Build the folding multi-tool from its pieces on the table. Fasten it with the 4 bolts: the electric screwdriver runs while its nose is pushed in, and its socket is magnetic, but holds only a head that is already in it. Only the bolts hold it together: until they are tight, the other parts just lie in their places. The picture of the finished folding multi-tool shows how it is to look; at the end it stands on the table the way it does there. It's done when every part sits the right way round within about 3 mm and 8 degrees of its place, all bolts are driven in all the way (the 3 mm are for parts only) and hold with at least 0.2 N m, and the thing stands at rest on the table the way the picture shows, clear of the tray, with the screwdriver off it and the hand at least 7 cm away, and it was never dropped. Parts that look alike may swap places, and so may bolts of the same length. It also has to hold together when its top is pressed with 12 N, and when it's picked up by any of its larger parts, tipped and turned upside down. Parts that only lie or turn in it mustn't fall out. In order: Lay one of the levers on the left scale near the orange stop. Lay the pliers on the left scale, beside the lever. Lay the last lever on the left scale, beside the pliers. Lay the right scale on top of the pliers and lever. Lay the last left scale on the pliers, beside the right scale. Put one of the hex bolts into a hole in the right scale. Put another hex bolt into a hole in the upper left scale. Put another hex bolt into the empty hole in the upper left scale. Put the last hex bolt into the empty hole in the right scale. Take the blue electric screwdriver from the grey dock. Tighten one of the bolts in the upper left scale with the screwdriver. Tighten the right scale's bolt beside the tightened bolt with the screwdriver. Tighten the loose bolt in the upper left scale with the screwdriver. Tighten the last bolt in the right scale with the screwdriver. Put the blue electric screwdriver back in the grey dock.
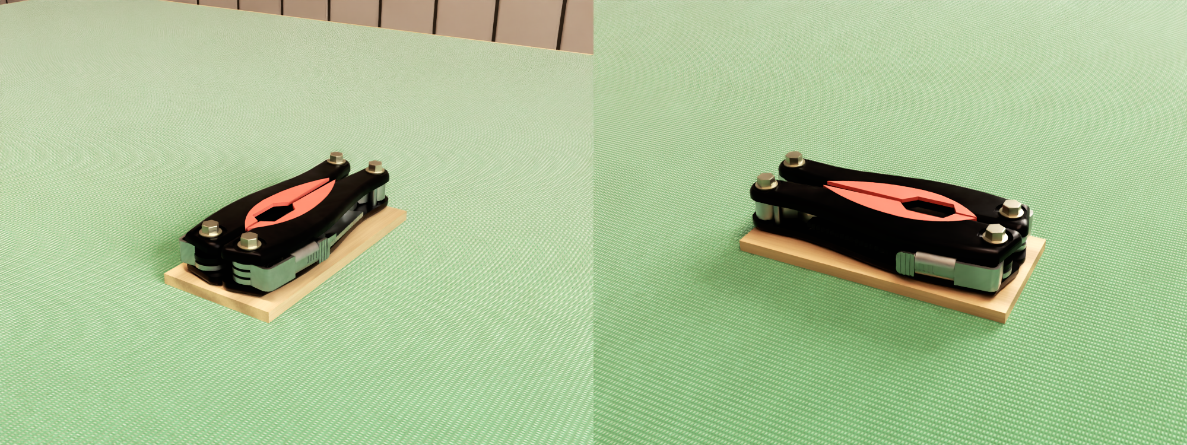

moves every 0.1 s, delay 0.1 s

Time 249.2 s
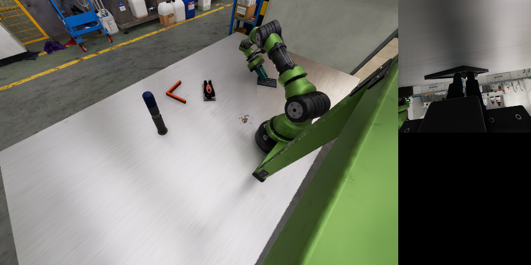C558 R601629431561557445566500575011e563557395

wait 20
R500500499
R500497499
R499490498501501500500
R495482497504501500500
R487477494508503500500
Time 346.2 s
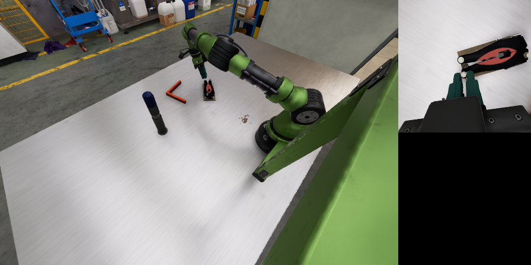C558 R506619421533594491482497402010e517556355

R500504501499521495500
R500503501499515496500
R500503501500508498500
hold
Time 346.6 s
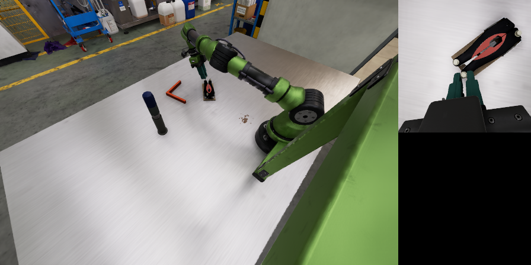C558 R506621421535592481456499410010e519561362

R500500500500501500500
hold
hold
hold
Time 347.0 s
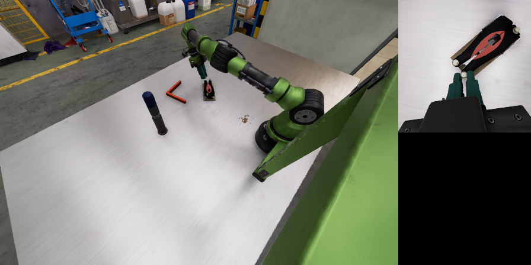C558 R506621421535592481454499411010e519561362

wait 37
R500501500
R500503499
R501504499499500500500
R501504499
R501504500
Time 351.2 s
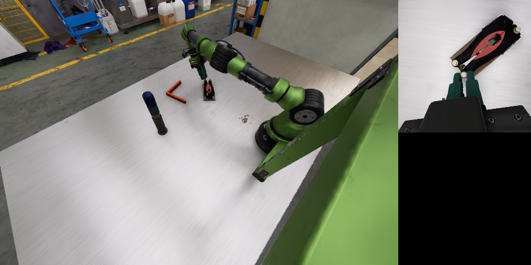C558 R507622421535591480454498411010e519562362

R501503500
R501501499
R501501499
R501501499500500499500
